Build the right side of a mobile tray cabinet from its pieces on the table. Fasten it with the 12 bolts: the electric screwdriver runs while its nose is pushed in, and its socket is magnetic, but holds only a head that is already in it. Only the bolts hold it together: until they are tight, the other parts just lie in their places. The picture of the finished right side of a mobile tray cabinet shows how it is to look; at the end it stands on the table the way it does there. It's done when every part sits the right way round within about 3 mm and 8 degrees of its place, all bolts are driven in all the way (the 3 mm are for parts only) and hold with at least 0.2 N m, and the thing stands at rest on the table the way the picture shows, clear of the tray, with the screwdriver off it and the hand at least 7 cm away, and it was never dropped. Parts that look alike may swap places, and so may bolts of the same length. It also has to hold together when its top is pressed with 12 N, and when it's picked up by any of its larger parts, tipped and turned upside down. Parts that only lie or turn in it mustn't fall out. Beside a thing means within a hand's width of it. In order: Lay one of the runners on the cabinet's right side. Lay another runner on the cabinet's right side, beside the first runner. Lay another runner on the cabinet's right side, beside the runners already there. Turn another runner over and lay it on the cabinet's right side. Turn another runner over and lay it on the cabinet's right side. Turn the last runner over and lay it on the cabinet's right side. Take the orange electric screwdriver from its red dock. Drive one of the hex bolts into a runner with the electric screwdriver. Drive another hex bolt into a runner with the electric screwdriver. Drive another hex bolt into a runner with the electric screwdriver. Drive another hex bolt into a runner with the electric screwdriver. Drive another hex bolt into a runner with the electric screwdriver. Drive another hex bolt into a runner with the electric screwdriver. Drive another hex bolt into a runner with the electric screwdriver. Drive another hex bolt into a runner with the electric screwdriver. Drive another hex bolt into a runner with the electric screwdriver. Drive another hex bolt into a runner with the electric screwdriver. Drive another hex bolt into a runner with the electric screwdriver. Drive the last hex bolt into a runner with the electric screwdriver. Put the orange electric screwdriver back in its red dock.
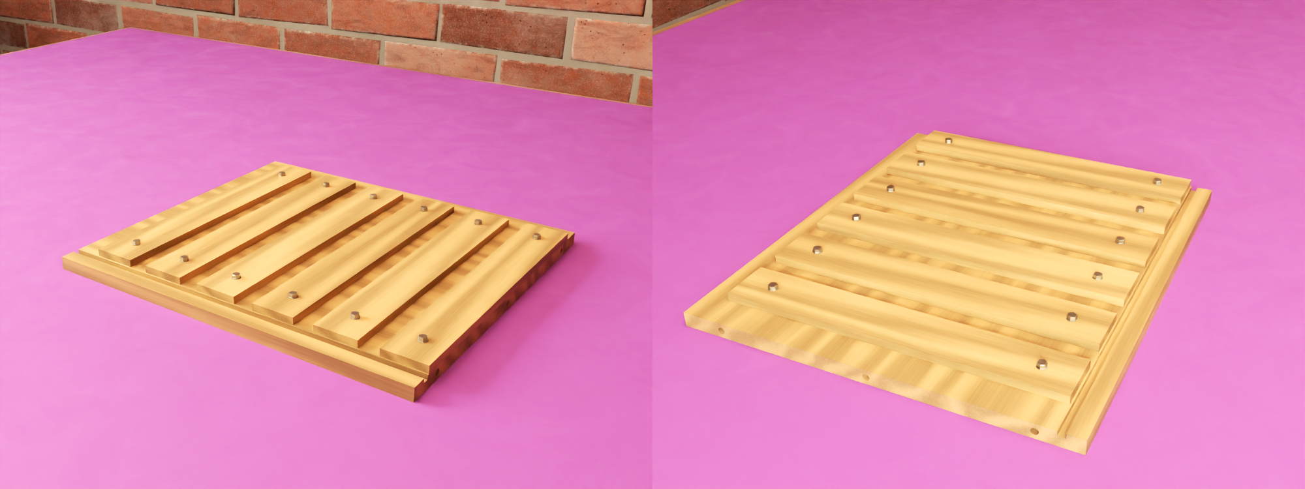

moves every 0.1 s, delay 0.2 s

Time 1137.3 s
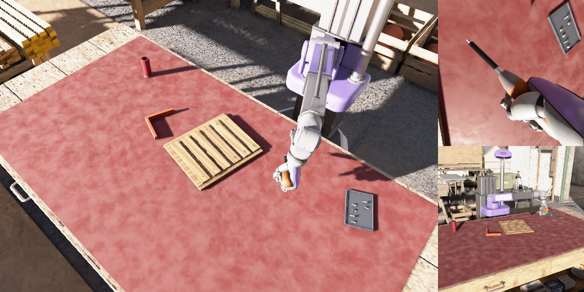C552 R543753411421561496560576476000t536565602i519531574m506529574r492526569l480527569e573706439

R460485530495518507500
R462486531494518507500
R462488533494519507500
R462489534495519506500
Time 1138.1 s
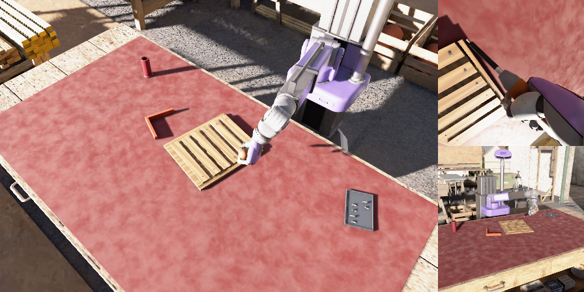C552 R509743438419548533521577440000t536565602i519531574m506529574r492526569l480527569e552702457

R470491535498520505500
R473492535498520506500l503500483
R474493534498520506500m501499498
R476492534498519506500
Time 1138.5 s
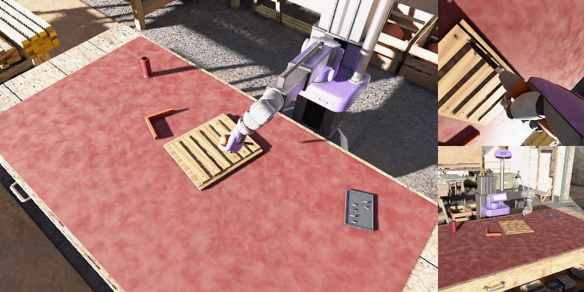C552 R496740452427543553498576435000t536565602i519531574m505529574r492526569l480527569e543702462

R478491534498519506500i501499487
R480491534498519506500
R482492533498519507500
R483492532497519508500m500500497
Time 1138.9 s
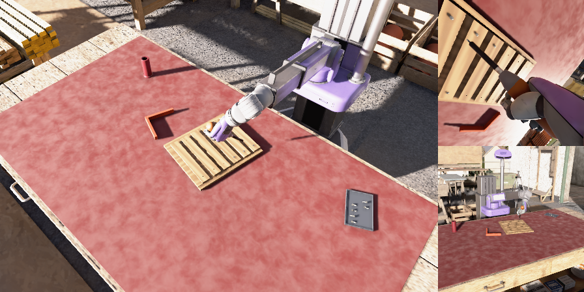C552 R487738465439539569475573436000t536565602i519531574m506528574r492526569l480527569e536702467

R485492532497519508500
R487493531497519508500l502500483
R489493531497518508500
R492494530498518509500
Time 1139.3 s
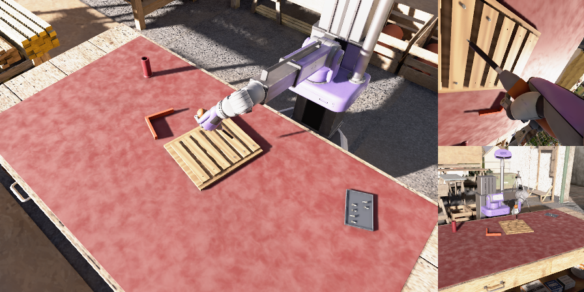C552 R481735478455536581451566443000t536565602i519531574m506529574r492526569l480527569e530702472

R494494529498518509500i500499487l503500483
R494495527497518510500
R495496525497517510500
R496498524498517510500m500501498
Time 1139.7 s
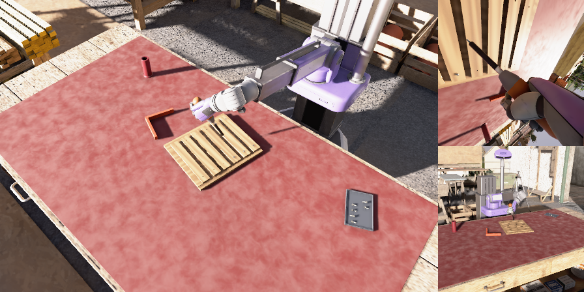C552 R479733490472535589430557456000t536565602i519531573m506529574r492526569l480527569e526703476

R497501521498515509500
R498503517498512508500
R499504512498508506500
R500504508499505504500r499503483
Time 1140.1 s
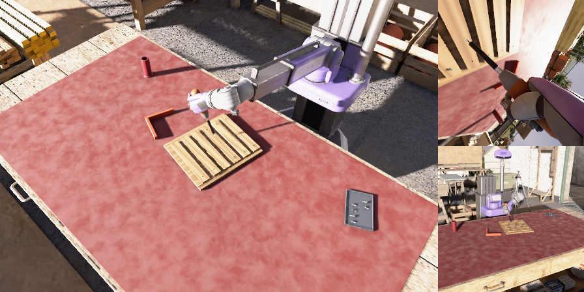C552 R478734498486535593416546470000t536565602i519531573m506529574r492526569l480527569e523706479

R500503504t498505497i501499488
R500500502499501500500
hold
Rm499500498
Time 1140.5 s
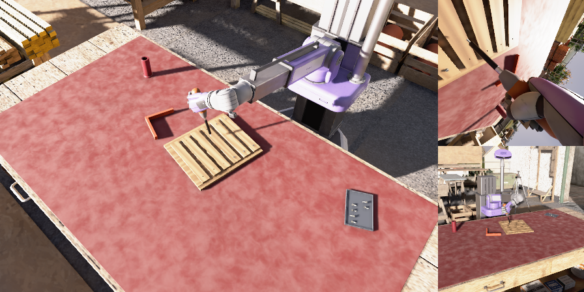C552 R478736500489535593413542474000t536565602i519531574m506529574r491526569l480527569e522708480

hold
hold
hold
Rr500503483
Rm501499498
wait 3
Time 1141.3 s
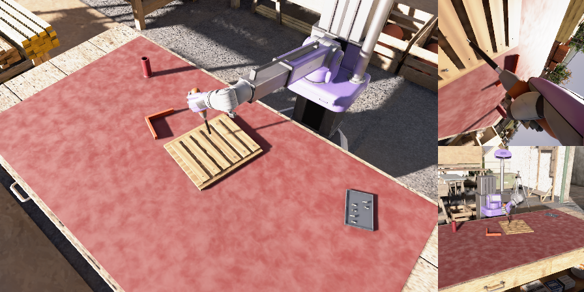C552 R478735500489535593413543474000t536565602i519531574m506529574r492526569l480527569e522708480

hold
Rm500500498
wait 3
R500499502
R499499505
R498499509i502499488
R497499514499500501500
R496500519
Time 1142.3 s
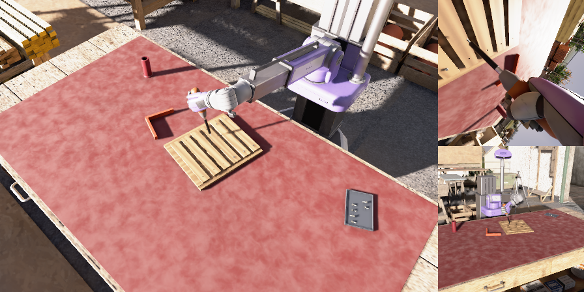C552 R477736501489535593413543474000t536565602i519531574m506529574r492526569l480527569e522708480

R496501521499500501500
R497501519499500501500i501499488
R498499514
R499499509
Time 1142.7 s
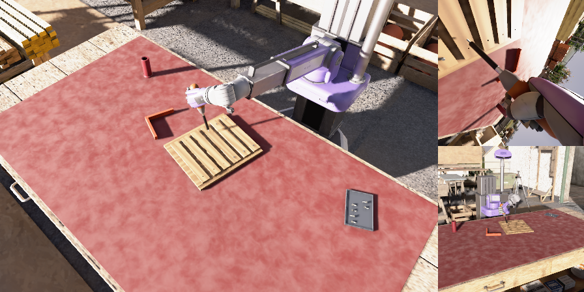C552 R475736508489535593413542474000t536565602i519531574m506529574r492526569l480527569e521709486

R500500505m500501498
R500501503
R499501502
R499501502l504500483
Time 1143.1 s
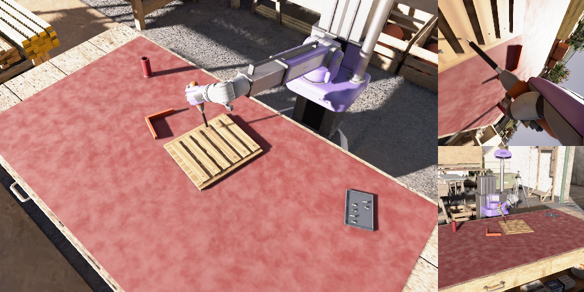C552 R475737511488535593413541474000t536565602i519531574m506529574r492526569l480527569e521710490

hold
R500500501i500500488
Rm500500498
Rl503500483
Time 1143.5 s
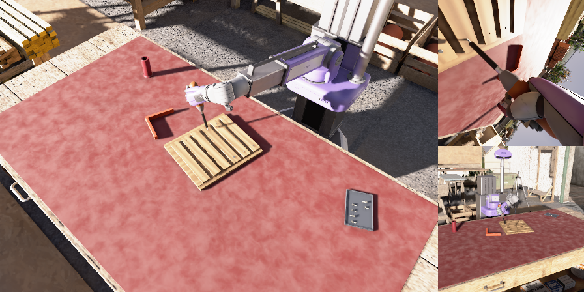C552 R475738511488535593413541474000t536565602i519531573m506529574r492526569l480527569e520710490

R501499501
Ri501499488
Rl503500483
Rr500503483
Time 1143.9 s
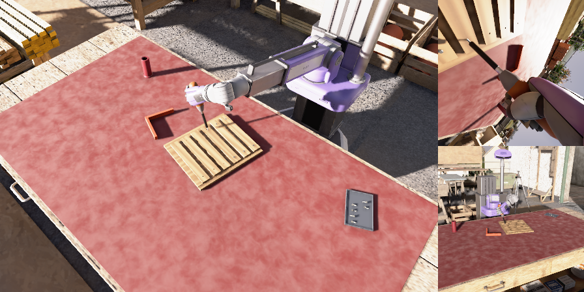C552 R475738511488535593413541474000t536565602i519532573m506529574r492526569l480527569e520710490

Rm500499498
hold
Rl502500483
R499498501
hold
R499499502l503500483
R499499502
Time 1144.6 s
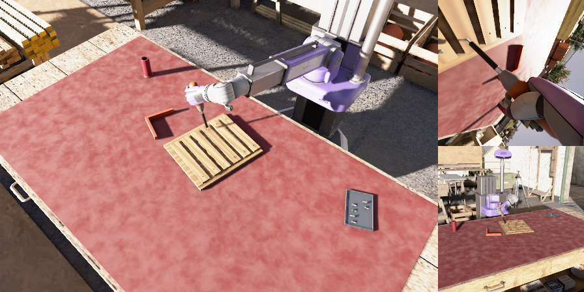C552 R474738511488535593413541474000t536565602i519532573m506529574r492526569l480527569e520710490

R499499502
R499499502
hold
R501497500501500502500
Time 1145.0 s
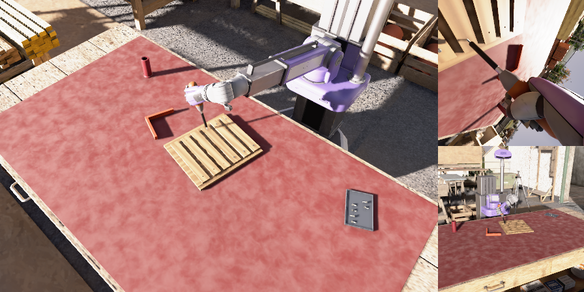C552 R474738512489535593413541474000t536565602i519532573m506529574r492526569l480527569e520710490

R504495498503500504500
R509493494506500507500
R513492491508500510500m500500497
R516492488509500512500
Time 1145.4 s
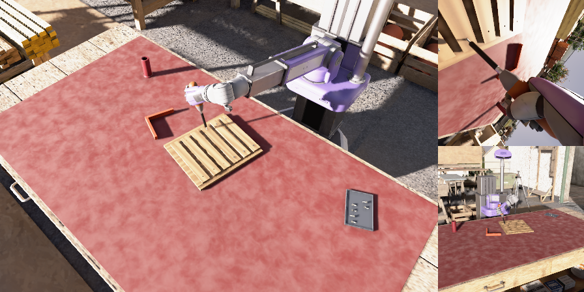C552 R475737511487532594411539475000t536565602i519532573m506529574r492526569l480527569e522712489

R516495488510500512500
R515497489509500510500
R511499492506501508500
R507500496503501505500
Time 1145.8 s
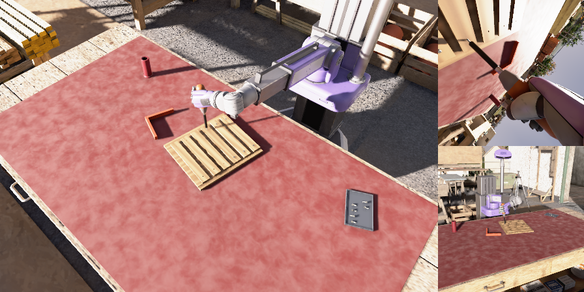C552 R480734506483518597406527479000t536565602i519532573m506529574r492526569l480527569e531719482

R503501499
R501501499
R500500499
R499500499
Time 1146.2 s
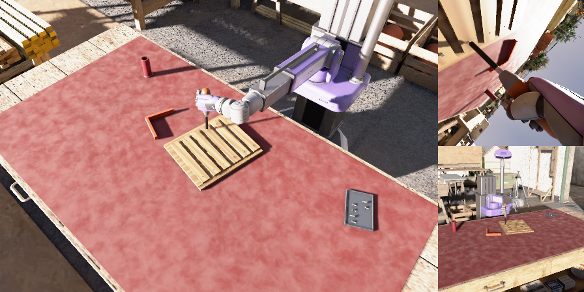C552 R483734505483513598405522480000t536565602i519532573m506529574r492526569l480527569e533721481

R499499499
R500499501m500501498
R502499503
hold
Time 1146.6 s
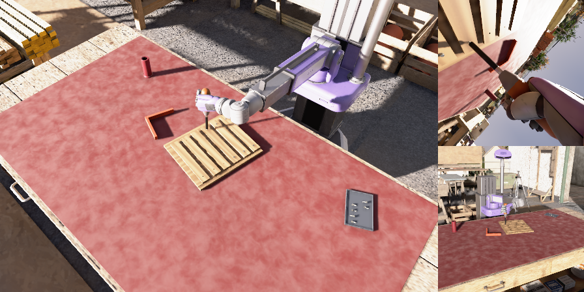C552 R483734504483512598405523481000t536565602i519532573m505529574r492526569l480527569e532721480

R502499502i502499488
R501499501
R500499499m500500498l504500483
R500499498
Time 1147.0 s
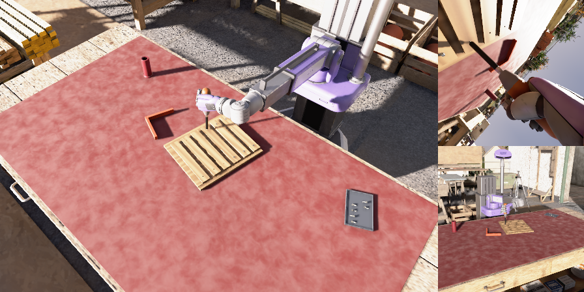C552 R483734505483513598404522481000t536565602i519532573m505529574r492526569l480527569e533721481

hold
R500499500i501499488l503500483
R498499502
hold
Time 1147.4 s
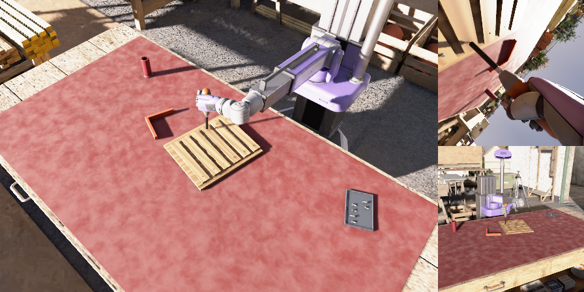C552 R483734504483512598404522481000t536565602i519531573m505529574r492526569l480527569e533721480

R498499503m500499498
R500499502
R501499501
R502499500
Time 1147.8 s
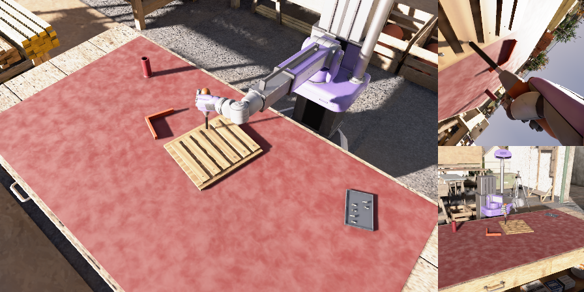C552 R482734505483513598405523480000t536565602i519531573m505529574r492526569l480527569e532721481

hold
Ri500498489
Rl502500483
Rm500500498
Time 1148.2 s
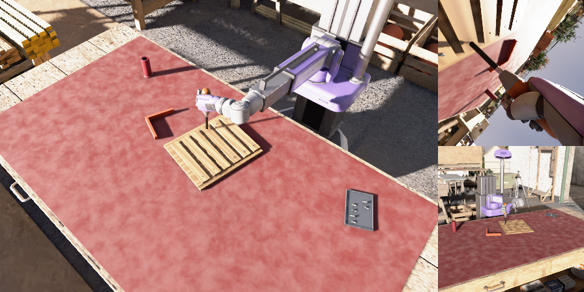C552 R483734504483513598404522481000t536565602i519531574m505529574r492526569l480527569e533721480

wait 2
Rl503500483
hold
R500500501i501499488
R500502501
R500502502
R500502502
R500502502
Rm500501498r499503483
hold
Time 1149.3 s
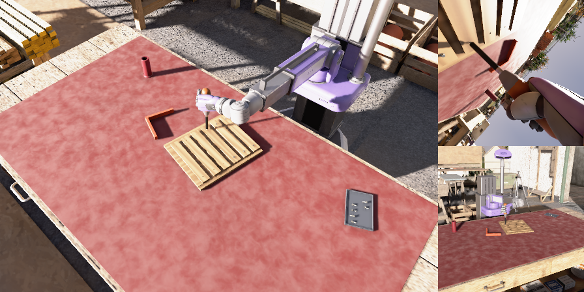C552 R483735505483513598404522480000t536565602i519531574m505529574r492526569l480527569e533721481

hold
R500502501
hold
R500501501
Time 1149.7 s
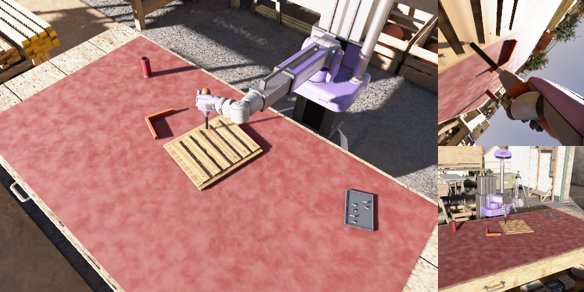C552 R483735505483514598405522480000t536565602i519531574m505529574r491526569l480527569e533721481

hold
R500501501
R500502501m500500498r500503484l504501483
hold
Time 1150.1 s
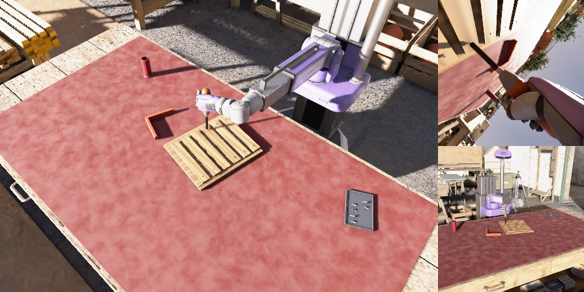C552 R483735505483514598405522480000t536565602i519531574m505529574r491526569l480527569e533721481

hold
hold
Rl503500484
Rm500499498
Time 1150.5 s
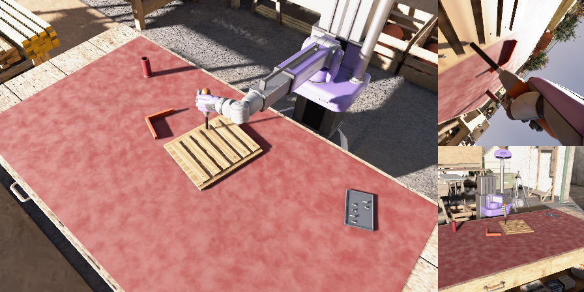C552 R483735505483514598405522480000t536565602i519531574m505529574r491526569l480527569e533721481

hold
hold
Rl503500484
Rr500503483
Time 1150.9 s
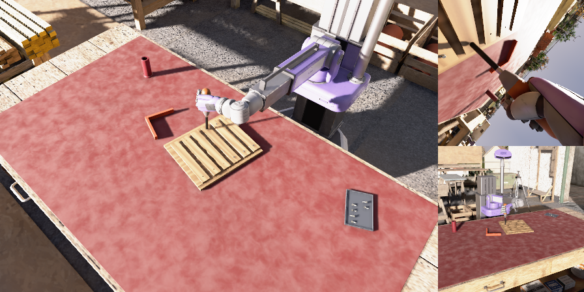C552 R483735505483514598405522480000t536565602i519531574m505529574r491526569l480527569e533722481

hold
R500502501
hold
Rm501500497
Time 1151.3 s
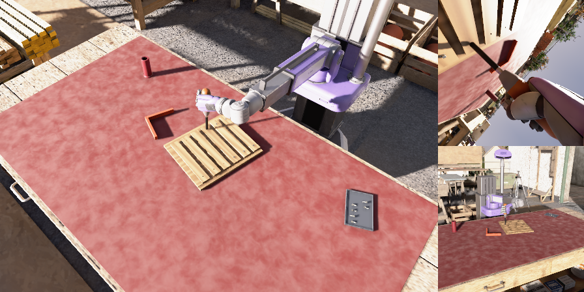C552 R483735505483514598405522480000t536565602i519531574m505529574r492526569l480527569e533722481

Rr501503484
hold
R500502501
hold
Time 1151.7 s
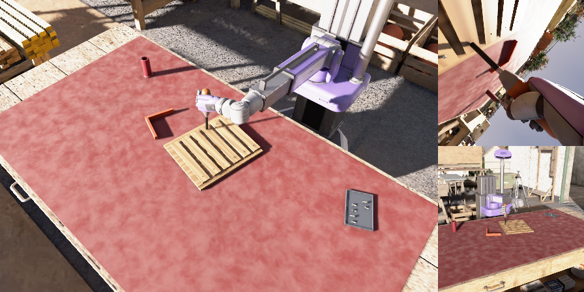C552 R483736505483514598405522480000t536565602i519531574m506529574r492526569l480527569e533722481

Rm500500498
hold
Rr500503483
hold
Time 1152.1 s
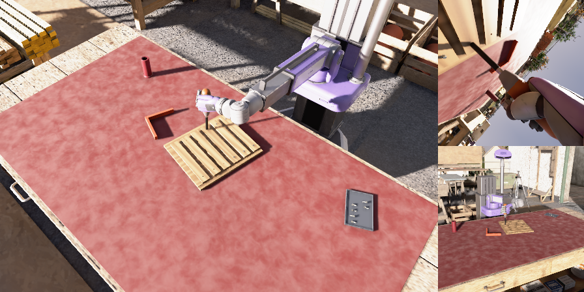C552 R483736505483514598405522480000t536565602i519531574m506529574r492526569l480527569e533722481

R500502500
Rm499500498
hold
Ri502500489r499503484
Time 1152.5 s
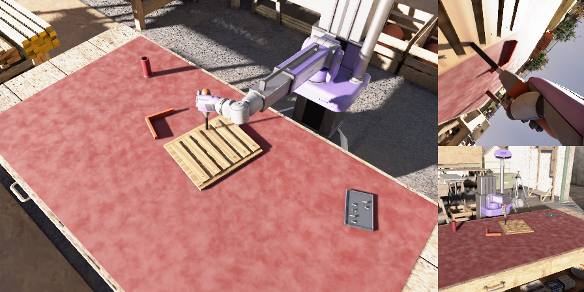C552 R483736505483514598405522480000t536565602i519531574m506529574r492526569l480527569e533722481

hold
hold
R500502501
hold
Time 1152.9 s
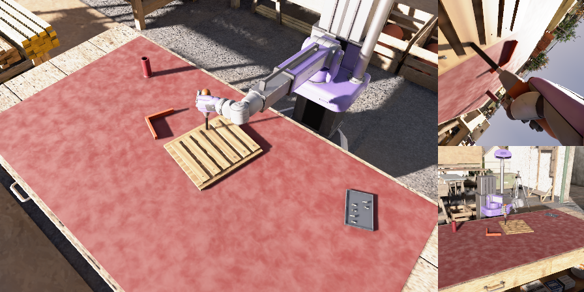C552 R483736505483514598405522480000t536565602i519532574m505529574r491526569l480527569e533722481

Rm501500498
Ri501499488
hold
R500502501r500503483
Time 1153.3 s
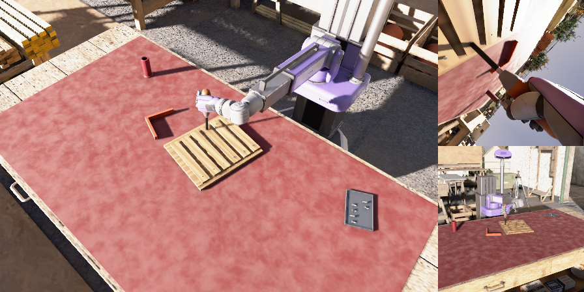C552 R483736505483514598405522480000t536565602i519532574m505529574r491526569l480527569e533722481

hold
hold
hold
hold
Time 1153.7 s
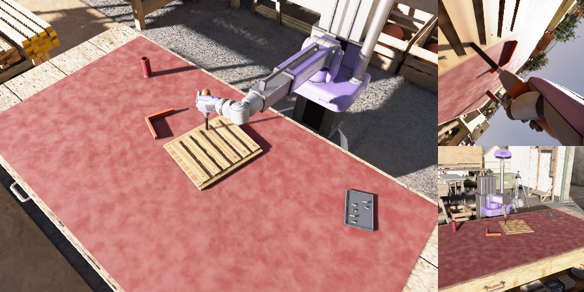C552 R483736505483514598405522480000t536565602i519532574m506529574r492526569l480527569e533722481

hold
Rm500500497
Ri500499488
Rr501503483l502500484
hold
hold
Rl503500484
Ri501499488
hold
hold
Rm499500497r500502483
hold
hold
hold
Rl503501484
Rm501500497
hold
hold
Rr500503483
hold
Ri501498488
Rm500500498
Rt498506497
hold
hold
Rr499502483
Rl503500484
hold
hold
hold
Rr500503483
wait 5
Rr500503483
hold
hold
Ri501499488
hold
Rr501503483
hold
hold
R500501501501500499500
R499499501499500498500m500499498
R495500504496500495500
R490504510492500491500r500503483
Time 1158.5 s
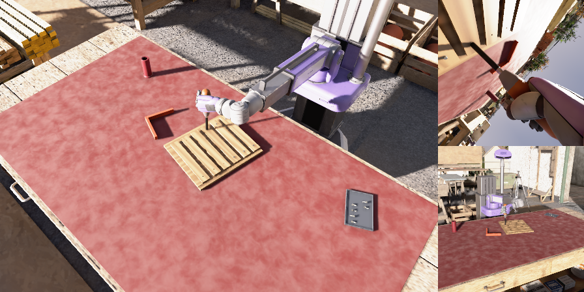C552 R483736505483515597405523480000t536565602i519531574m506529574r492526569l480527569e532722481

R485508514488500487500
R484510517486499486500
R485511516486499486500
R487511514487499487500m500500497
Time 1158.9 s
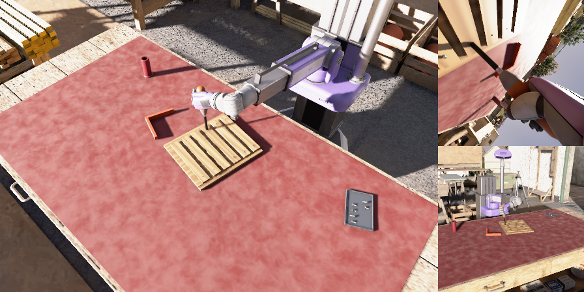C552 R478739510487530594409534476000t536565602i519531574m506528574r492526569l480527569e525715488

R489509511489500489500
R492505509491500491500
R496500506494500494500t497505496
R498495504496499496500r499502483
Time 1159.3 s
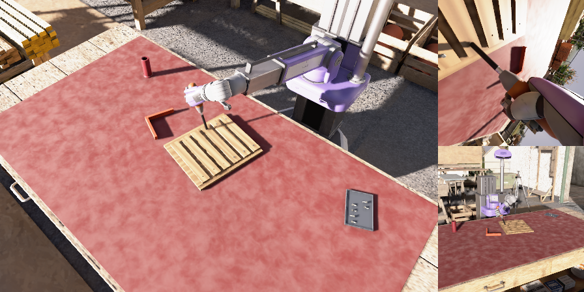C552 R473743514492544589414543471000t536565602i519531574m505529574r492526569l480527569e518711494

R501491501
R505489498498498499500
R513488489499496500500
R522487478500493501500m500501498
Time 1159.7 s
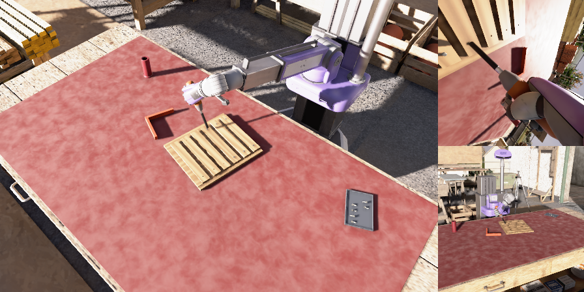C552 R473742514493548587417546468000t536566601i519531574m505529574r491526569l480527569e515708497

R531487468501491501500t498504498
R538488465501489501500l502500484
R542490463501488501500r500503483
R543491463501488501500m500500497
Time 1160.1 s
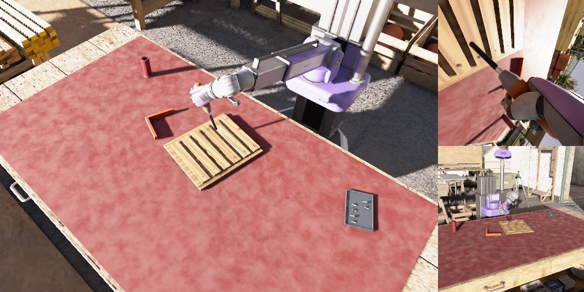C552 R484737503482547586421545459000t536566601i519531574m505529574r491526569l480527569e529704490

R542492462501489501500t498504498l503500484
R542494461501489501500
R542496460501489501500
R543496461501488500500
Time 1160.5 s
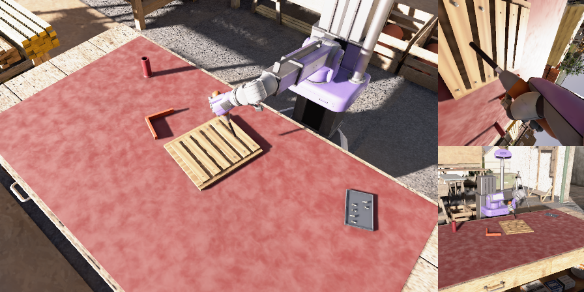C552 R498734490469545584427545449000t536566601i519531574m505529574r492526569l480527569e543703484

R544497460500488500500
R544498460500489501500
R544499460500489501500
R544499461501489501500
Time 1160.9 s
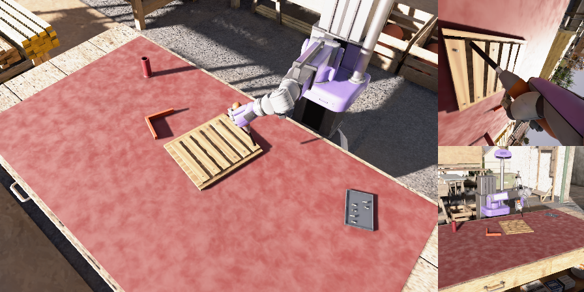C552 R515733474455543578435545438000t536566601i519531574m505529574r492526569l480527569e561703475

R544498461500489501500
R543498462500489501500
R542498462500489500500
R542500461500489500500m500499497l503500484
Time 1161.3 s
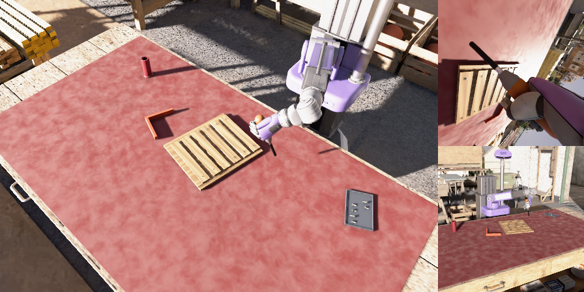C552 R534733456441540570445544429000t536566601i519531574m505529574r492526569l480527569e583704464

R543501460500489501500
R543501463500489501500
R545500465500489501500m500500498
R545499467500489501500i502499488
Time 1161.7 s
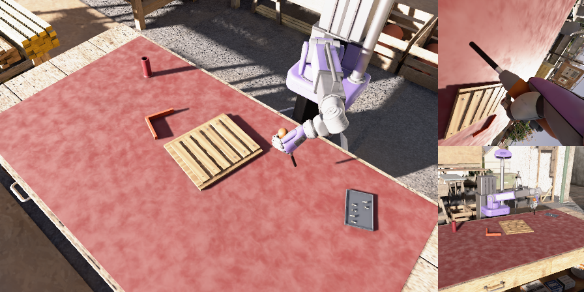C552 R549734442432538562454545423000t536566601i519531574m505529574r492526569l480527569e595705457

R546499467500489501500
R544499468500490501500r500503483
R544500468500490501500i501499488
R545501467500489500500t498505498
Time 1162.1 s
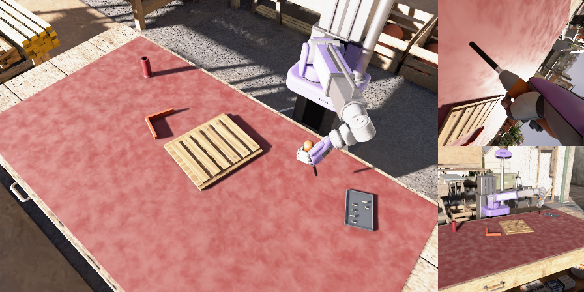C552 R567734428422535552465544417000t536566601i519531574m505529574r492526569l480527569e612706450

R546501466500489500500
R547501465500489501500
R547501464500489501500
R544502465500489501500t498505497
